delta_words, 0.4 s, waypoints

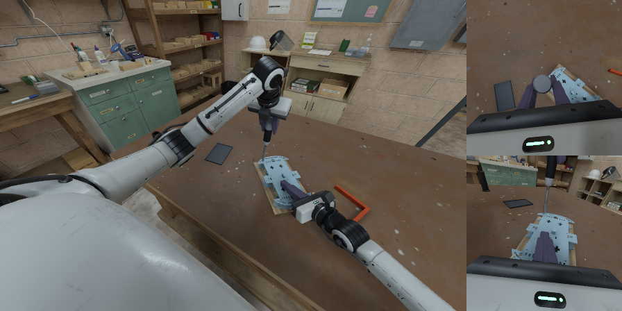R 203 505 375, -35 34 87, 93 0 38, 0. L 144 344 524, 23 89 41, 87 0 -49, 34. Base. Head 33 43. Camera 559, 0 68 73, 100 0 0

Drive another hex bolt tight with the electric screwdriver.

R down 6 near 2 tipnear 1 open 1 L away 2 tipright 1 close 10 B500500500
